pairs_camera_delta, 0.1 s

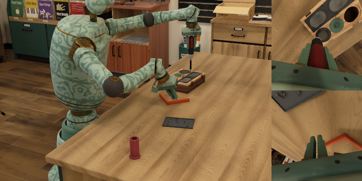R 198 32 1937, 49 71 51, -81 15 57, 6. L 339 -269 2319, 3 92 38, -100 5 -4, 31. Base. Camera 855, -3 -93 -38

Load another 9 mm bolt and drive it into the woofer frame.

R: position x=+3 y=+11 z=-23 rotation rx=+5.4 ry=+12.2 rz=+14.3 grip=+2 | L: position x=-1 y=-1 z=-1 grip=-13
